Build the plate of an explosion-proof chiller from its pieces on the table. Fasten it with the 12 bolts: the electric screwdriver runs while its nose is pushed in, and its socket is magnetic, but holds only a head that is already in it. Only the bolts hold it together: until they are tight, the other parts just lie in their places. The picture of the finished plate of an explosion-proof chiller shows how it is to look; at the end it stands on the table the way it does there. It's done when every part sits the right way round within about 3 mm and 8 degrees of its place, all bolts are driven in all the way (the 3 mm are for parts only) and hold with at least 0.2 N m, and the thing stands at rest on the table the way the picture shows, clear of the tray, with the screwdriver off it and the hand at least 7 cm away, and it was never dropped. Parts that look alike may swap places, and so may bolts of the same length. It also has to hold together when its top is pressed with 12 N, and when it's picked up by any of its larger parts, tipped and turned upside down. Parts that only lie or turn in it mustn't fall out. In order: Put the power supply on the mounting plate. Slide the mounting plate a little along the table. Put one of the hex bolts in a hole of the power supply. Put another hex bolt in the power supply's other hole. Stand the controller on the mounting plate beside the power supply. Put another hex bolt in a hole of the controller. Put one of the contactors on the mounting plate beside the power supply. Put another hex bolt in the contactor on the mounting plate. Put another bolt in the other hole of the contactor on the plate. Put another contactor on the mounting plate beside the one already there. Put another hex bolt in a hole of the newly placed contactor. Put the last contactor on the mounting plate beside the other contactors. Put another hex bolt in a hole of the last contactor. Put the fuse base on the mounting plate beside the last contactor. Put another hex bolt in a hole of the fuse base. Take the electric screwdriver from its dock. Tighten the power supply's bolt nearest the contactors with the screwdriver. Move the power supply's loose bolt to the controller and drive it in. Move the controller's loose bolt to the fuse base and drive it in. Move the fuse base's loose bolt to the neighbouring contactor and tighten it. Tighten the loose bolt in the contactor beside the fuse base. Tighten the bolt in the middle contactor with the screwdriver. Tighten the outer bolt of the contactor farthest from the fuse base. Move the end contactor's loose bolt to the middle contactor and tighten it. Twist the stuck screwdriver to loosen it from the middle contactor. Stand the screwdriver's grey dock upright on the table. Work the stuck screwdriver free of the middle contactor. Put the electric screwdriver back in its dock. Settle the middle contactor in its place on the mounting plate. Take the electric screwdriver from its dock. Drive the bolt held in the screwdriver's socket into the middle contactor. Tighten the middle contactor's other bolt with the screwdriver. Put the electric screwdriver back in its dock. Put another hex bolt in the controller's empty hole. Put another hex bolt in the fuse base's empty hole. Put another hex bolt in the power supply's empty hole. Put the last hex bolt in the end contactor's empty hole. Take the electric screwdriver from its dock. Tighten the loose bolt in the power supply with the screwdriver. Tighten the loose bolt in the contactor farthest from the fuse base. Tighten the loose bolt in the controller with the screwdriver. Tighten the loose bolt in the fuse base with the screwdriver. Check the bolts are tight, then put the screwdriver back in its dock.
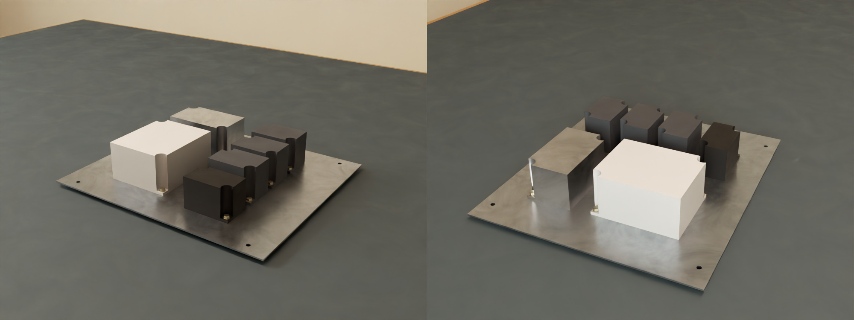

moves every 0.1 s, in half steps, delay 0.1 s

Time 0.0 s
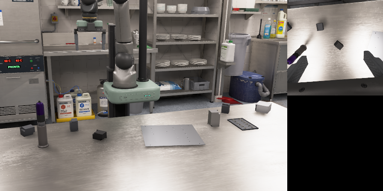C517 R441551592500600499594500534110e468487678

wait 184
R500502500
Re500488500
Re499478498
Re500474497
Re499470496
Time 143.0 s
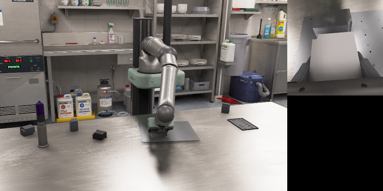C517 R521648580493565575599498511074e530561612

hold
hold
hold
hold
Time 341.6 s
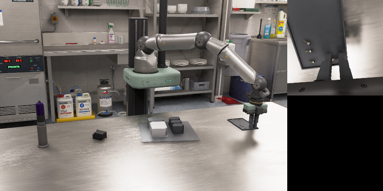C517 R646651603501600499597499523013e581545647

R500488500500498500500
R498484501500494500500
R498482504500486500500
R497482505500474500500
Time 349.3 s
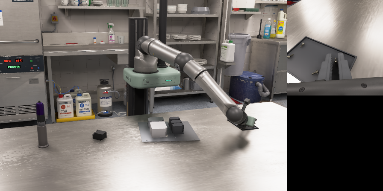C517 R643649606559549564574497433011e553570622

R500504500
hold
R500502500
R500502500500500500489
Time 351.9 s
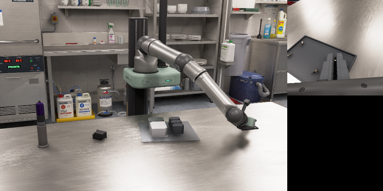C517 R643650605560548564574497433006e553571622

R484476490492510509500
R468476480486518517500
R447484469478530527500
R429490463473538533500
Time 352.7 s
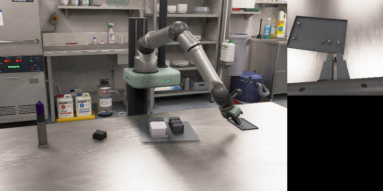C517 R617643593550584520539499408006e546523625

R412490461487544550500
R411488465491544552500
R411488465497544552500
R411488465501544554500
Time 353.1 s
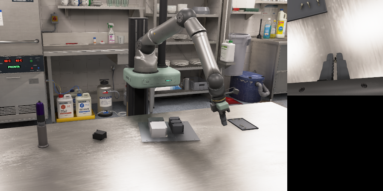C517 R599641586523597502510499401006e557515637

R410486468505544553500
R409484472510544552500
R407486477514544551500
R409488480519542550500
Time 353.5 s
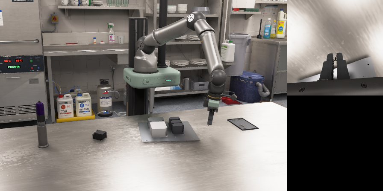C517 R578637579486599504475501403006e570521645

R412488483522540547500
R420492486522538539500
R437502493519530529500
R456512501514520520500
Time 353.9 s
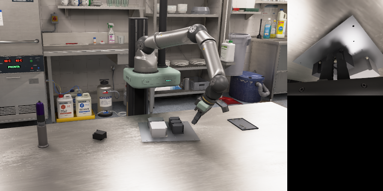C517 R558634575459587527446501416006e570537637

R475516505509510511500
R490514503
R497508503
hold
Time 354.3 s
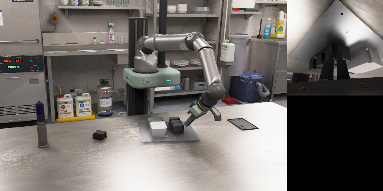C517 R551636576454580538438501422006e567545632

R500500500
hold
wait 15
R500504500
R500510503
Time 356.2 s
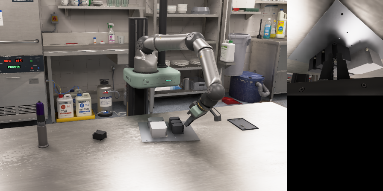C517 R551637576454580538438501421006e567545632

R497522503
R494532502
R494534502
R495530504
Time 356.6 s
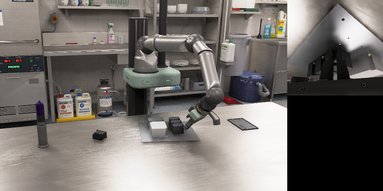C517 R550642576454580538438501422006e567547632

R497522503
R497516503
R498510501499500498500
R500506500496500495500
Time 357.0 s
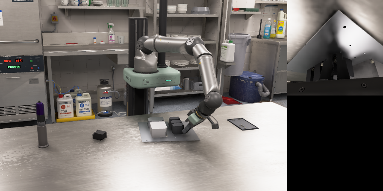C517 R550647577454581537438501421006e567550631

R500504500495500494500
R501504502496500495500
hold
R500502500499500498500
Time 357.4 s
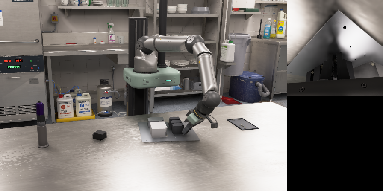C517 R550648577457583535438501421006e567548632

hold
hold
hold
hold
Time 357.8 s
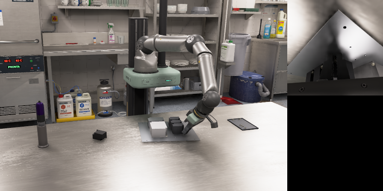C517 R550648577457583535438501421006e567548632

hold
hold
hold
hold
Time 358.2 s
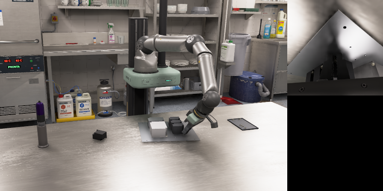C517 R550648577457583535438501421006e567548632

hold
hold
hold
hold
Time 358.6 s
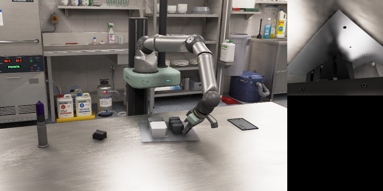C517 R550648577457583535438501421006e567548632

hold
hold
hold
hold
hold
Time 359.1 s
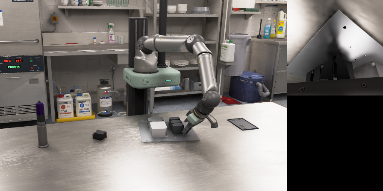C517 R550648577457583535438501421006e567548632

hold
hold
hold
hold
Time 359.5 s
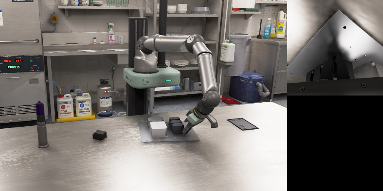C517 R550648577457583535438501421006e567548632

R501502502
hold
hold
R500500500500500500515
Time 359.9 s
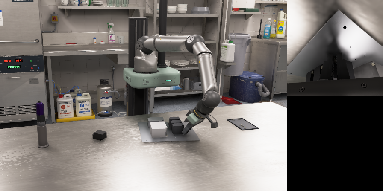C517 R550648577457583534438501421006e567548632

R500500500500500500503
R500500500
R503498497
R506494495
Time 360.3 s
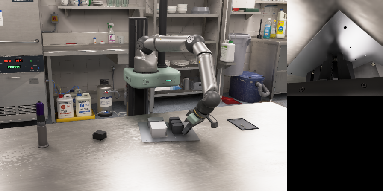C517 R550648577457583534438500421008e567548632

R508486494
R511476491
R512460490
R509446489500502500500
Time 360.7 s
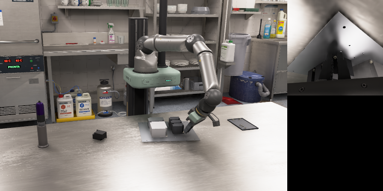C517 R552644575457583534438500421008e567547632

R498440491499506498500
R476444494497512497500
R449460496495522494500
R427476494492528491540
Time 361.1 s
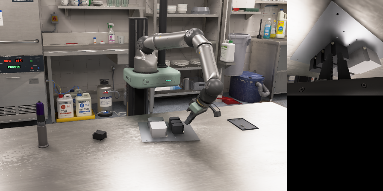C517 R550632574460584535434500424008e566539632

R413488493489534491540
R405494493487538490540
R401496492487538490540
R397496490486536493540
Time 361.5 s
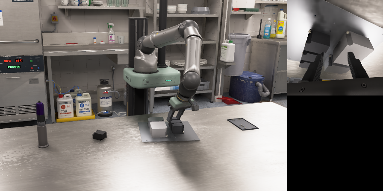C517 R532629573475590537417500444048e556529629

R396496491485536494500
R395496494485538494500
R397494493485538494500
R397494490485536497500
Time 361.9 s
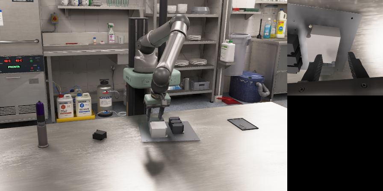C517 R508628572490595531405500470063e543522624

R397494490486536499500
R399494489484536500500
R397494490483538501500
R400494490483538501500e448498489
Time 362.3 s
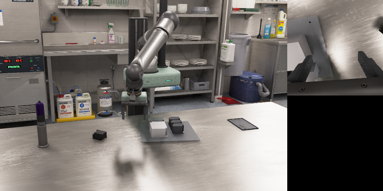C517 R485627571499598521400500498088e530519620

R397496490484536503500
R400496490484536503500
R407494489485534504500
R424496491488528505500
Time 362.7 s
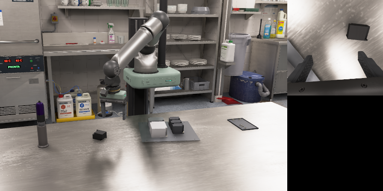C517 R460626569502600507405500530088e515519617

R445498494493520504500
R463498497494512502500
R483500499
hold
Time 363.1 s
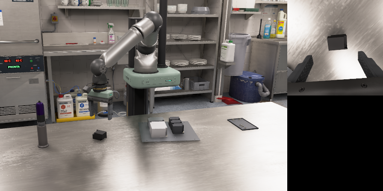C517 R450625568500600501410500543088e510520617

hold
hold
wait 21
R500502500502500499481
R499510498509500495500
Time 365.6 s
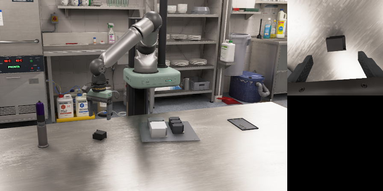C517 R450625568500600501409500542088e510520617

R499520498518500493500
R496536495530498485500
R493548495542498478500
R495554497544500478500
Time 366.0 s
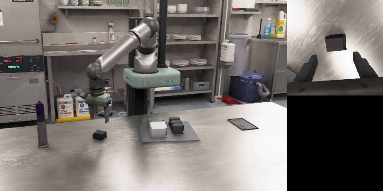C517 R449630568507599515409500542069e505529613

R498554501539500481500
R501550504525500487500
R500546506512500492500
R504538505
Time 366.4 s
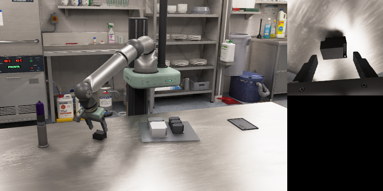C517 R448641568520589542409500542069e488555610

R504532505
R504522505500500500500
R503514503
R501506502
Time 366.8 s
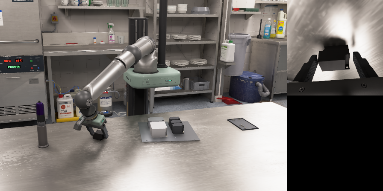C517 R449648569521587544409501542069e486560610

R500502500500498500460
R500500500500498500460
R500500500500500500460
R500500500500500500490
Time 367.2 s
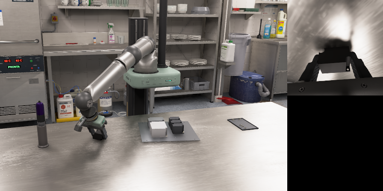C517 R449649569521587544409501541054e486561610

R500500500500500500490
R500500500500500500490
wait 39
R500496500
R500490500
R499478498497498503500
R497464497493492504500
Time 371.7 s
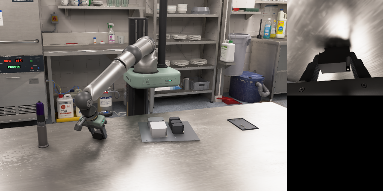C517 R449648569521587544409501541054e486560610

R497452497484482506500
R493446498474470509500
R493440498468462511500e572398510
R492438496461456509500
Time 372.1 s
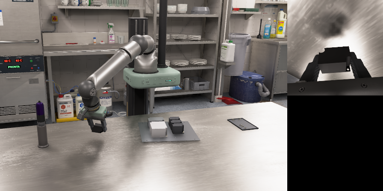C517 R448639568511593534404501528054e495544610

R492438494458452506500
R494436492457452502500
R498438491456452498500
R499440493458452494500
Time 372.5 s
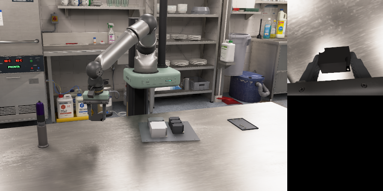C517 R446625567499600505400500493054e504520616

R500454494460452490500
R503476495460452484500
R505500496460452481500
R505524496462452477500
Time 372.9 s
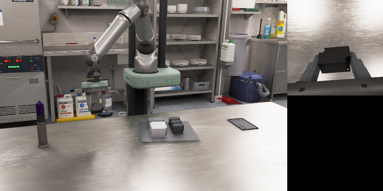C517 R446616565511596475410499457054e491502628

R506544498464452473500e390544506
R507554499466452469500
R507558502469450466500
R507556505472450464500
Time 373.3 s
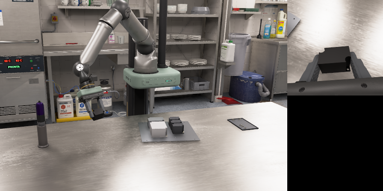C517 R448625563540582460431498427054e468509631

R505556506476454463500
R505556506482458463500
R505556506486464468500
R504554507491474477500
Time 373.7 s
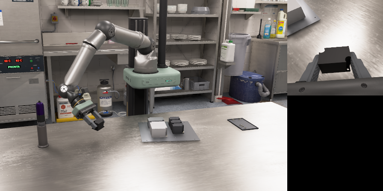C517 R450637563574559467461498408054e450536629

R502546506494486487500
R503536503499494496500
R503526500
R502514499
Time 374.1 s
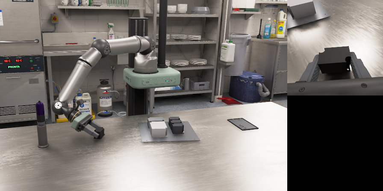C517 R451647564584548475473497404054e446556629

R500506500
hold
R500504500500500500514
R500504500500500500513
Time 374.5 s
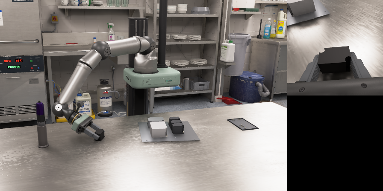C517 R451649564584548475473497404054e446558629

hold
hold
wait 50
R500500500501500504500
R503498500505500512500
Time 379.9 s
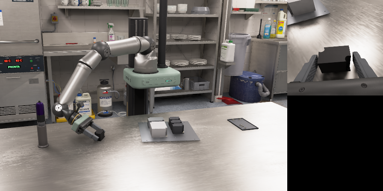C517 R451650564584548475473497404067e446558629

R506496498508500525500
R506496498511500541500
R504494499515500552500
R503494500518500561500
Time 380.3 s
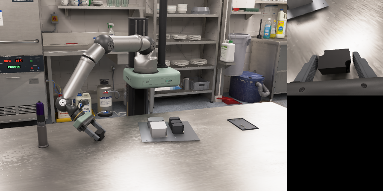C517 R452649564573565478474498404067e452546625

R500496500517500564500
R494498502519500565500
R488502505519500563500
R487502503516500557500
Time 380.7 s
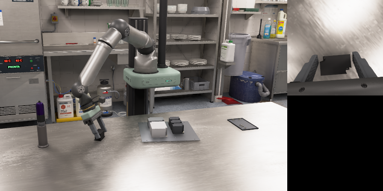C517 R451647564535593489474498403067e474528619

R488500502513500547500
R491500502509498532500
R494502502505498519500
hold
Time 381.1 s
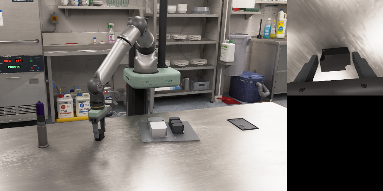C517 R449647565502600498475499403067e494526615

R500500500501500502460
R499500498500500500460
R500502500500500500460
R500500500500500500490
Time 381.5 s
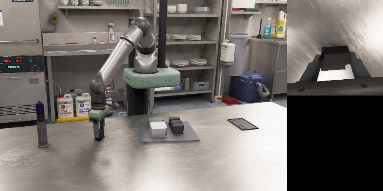C517 R449647565498600500476499403054e496527614

R500500500500500500490
R500500500500500500490
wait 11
R500498500
R502492499
R506482500500498500500
R517468501500490500500e522476508
R534460503500482500500
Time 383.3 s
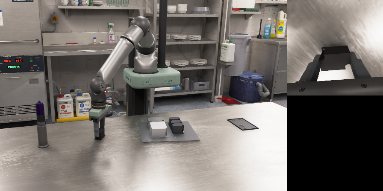C517 R450644565498600499477499403053e498524615

R557458502500470500500
R571460503500458500500
R585462504501450502500
R593464505503446500500
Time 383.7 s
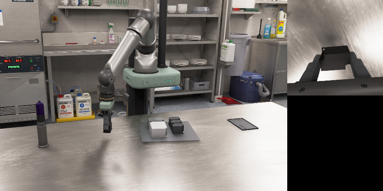C517 R461636565498600499499499400053e504516618

R593462505502446499500
R592462506500446500500
R593466505500446500500
R595472504500446500500
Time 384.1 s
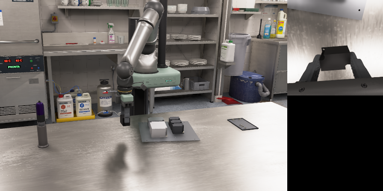C517 R482628566498600498540499409053e514506625

R593482508502444499500
R594490509502444499500
R597502507500444500500
R599508506500444500500
